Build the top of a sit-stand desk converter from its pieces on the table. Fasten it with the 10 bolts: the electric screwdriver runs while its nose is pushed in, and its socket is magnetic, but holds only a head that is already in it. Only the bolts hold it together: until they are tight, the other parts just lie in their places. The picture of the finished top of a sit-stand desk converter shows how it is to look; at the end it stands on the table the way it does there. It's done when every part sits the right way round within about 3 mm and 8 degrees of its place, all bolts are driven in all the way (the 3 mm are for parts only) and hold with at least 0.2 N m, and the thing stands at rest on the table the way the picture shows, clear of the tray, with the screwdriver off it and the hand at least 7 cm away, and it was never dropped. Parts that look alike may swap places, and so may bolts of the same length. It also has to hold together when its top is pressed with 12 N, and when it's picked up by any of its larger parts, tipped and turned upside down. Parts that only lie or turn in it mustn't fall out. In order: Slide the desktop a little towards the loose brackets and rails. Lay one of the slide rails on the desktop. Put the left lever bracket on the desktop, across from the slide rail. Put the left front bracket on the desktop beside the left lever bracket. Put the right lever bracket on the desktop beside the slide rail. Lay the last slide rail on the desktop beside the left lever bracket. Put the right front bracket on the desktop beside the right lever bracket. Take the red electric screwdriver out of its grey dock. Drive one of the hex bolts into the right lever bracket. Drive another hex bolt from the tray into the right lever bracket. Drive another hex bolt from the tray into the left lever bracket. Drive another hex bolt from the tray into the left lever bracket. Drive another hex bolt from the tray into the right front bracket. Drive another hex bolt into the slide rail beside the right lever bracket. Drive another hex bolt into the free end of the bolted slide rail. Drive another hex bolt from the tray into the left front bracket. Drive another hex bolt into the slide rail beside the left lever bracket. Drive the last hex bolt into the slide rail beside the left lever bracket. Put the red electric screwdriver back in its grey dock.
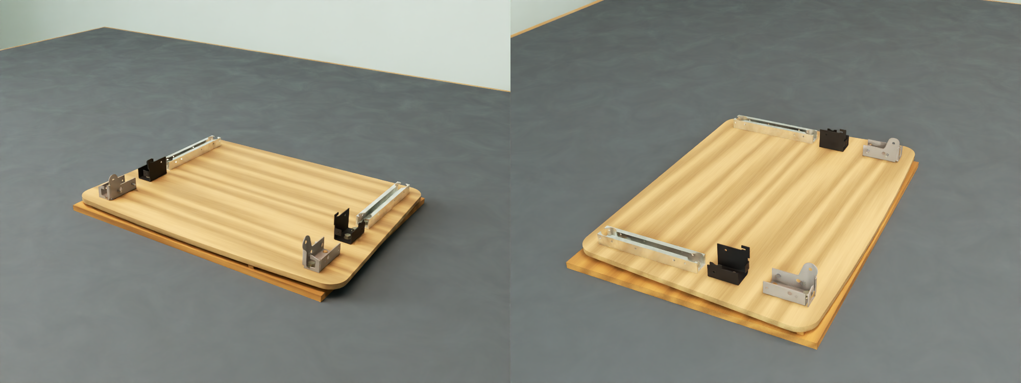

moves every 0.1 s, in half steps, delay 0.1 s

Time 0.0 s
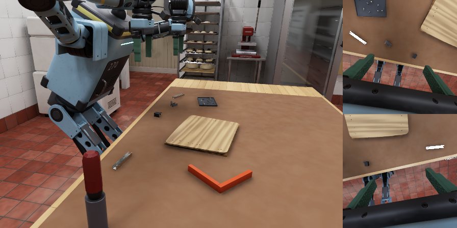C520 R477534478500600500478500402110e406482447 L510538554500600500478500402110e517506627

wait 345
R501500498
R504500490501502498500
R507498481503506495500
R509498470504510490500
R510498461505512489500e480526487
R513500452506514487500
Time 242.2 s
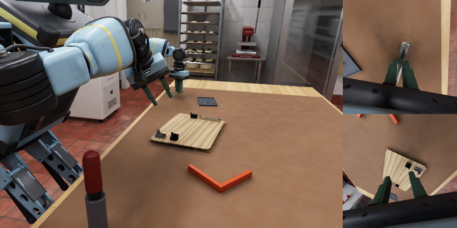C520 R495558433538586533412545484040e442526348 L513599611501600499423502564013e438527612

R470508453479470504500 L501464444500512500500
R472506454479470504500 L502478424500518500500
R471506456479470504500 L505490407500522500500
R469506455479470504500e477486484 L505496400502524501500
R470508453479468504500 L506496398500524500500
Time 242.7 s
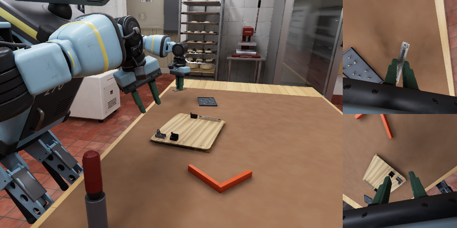C520 R486560420526594524422535448040e433524341 L514592589502600500436501577013e440528611

R470508453481468505500 L504496397499524502500
R469508455481468507500 L506498398499524502500e545512480
R469506455483468508500 L507502396500524500500
R471506456485468509500 L508502399500524500500
R468506457487468511500 L504502397499524502500
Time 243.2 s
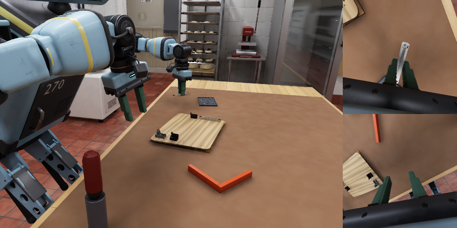C520 R478561408516598515439522424040e428522338 L516592564501600500453501588013e449531607

R469504458488466509500 L505498395500524500500
R471504456486466508500 L506498394500524500500e562520456
R471506456485468509500 L507498396500524500500
R473504460488470509500 L506498398500522500500
R477502465489474507500 L504498394500522500500
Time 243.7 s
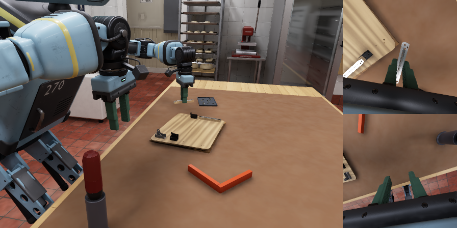C520 R470563396504600505465506407040e421522334 L517591535501600500474500597013e466538596

R482502472491482506500 L505498393500524500500
R490502482495488504500 L506498394500524500500e558510428
R495502490 L508498395500524500500
L508498395500524500500
L507498396500524500500
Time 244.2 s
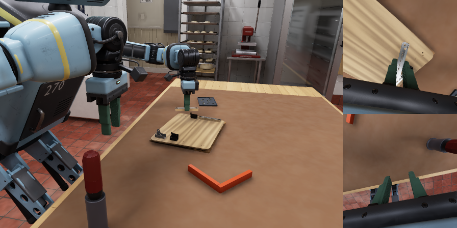C520 R466563391500600500477500403040e418523332 L519591506501600500497500600013e482542576

L506498398500524500500
L504496397498524499500
L504496394498524499500e529494407
L505500395500524500500
L506502398500524500500
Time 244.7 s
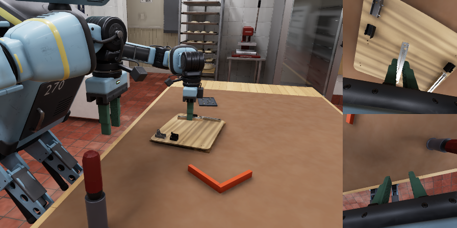C520 R466563391500600500477500403040e418523332 L520590477500600500520500598013e492543552

L505506407500522500500
L503510418498518499500
L502522440498514499500
L503534464498510499500
L503536480
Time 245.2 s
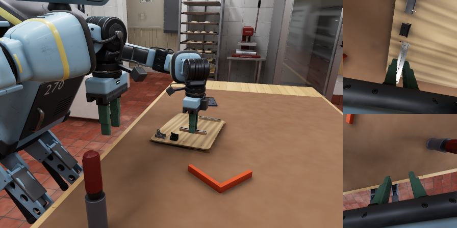C520 R466563391500600500477500403040e418522332 L521594456500600500537500593013e494543529

L501532491
L501524498501500498500
L499514502
L499506502
hold
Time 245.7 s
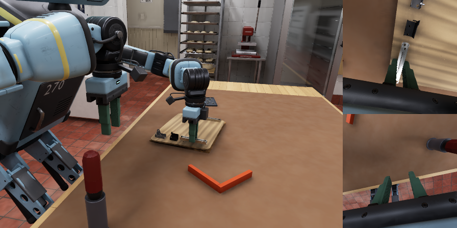C520 R466563391500600500477500403040e418522332 L522601454501600500538500593013e493547526

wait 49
L498502499
L497506501
L497508501499500502500
L497508501
L497506501
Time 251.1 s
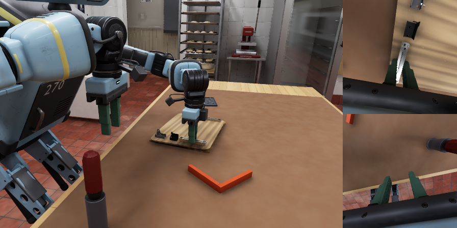C520 R466563391500600500477500403040e418522332 L521602454500600500538500593013e493548526

L500506500
hold
L500504500
hold
hold
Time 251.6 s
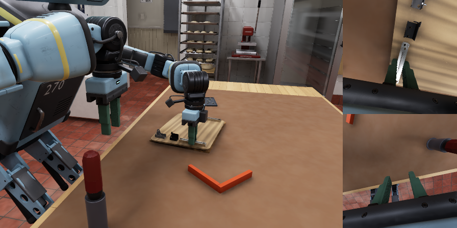C520 R466563391500600500477500403040e418522332 L521603454500600500538500593013e493548526

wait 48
L500502500500500500510
hold
hold
hold
hold
hold
hold
hold
hold
hold
hold
hold
hold
hold
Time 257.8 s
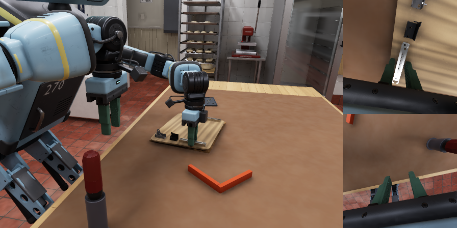C520 R466563391500600500477500403040e418522332 L521603454500600500538500593023e493548526

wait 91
R501498498500500500503
R501490491 L500496500
R500480481500502500496 L500490500
R500464465500504500500 L500476500
R504450448498506499500 L499466502
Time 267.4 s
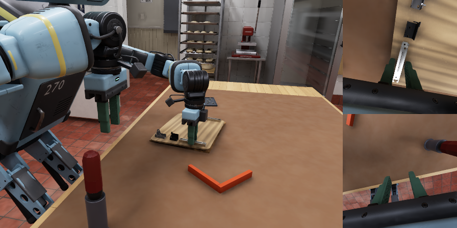C520 R466559387500600500475500403039e415521331 L521601454500600499538501593023e493547526

R506442436498510499500 L499458502e507474504
R507446427499512502500 L500456500
R506458417499510502500 L501460498
R507472408500512500500e461492490 L498470499
R510492403500514500500 L498482499
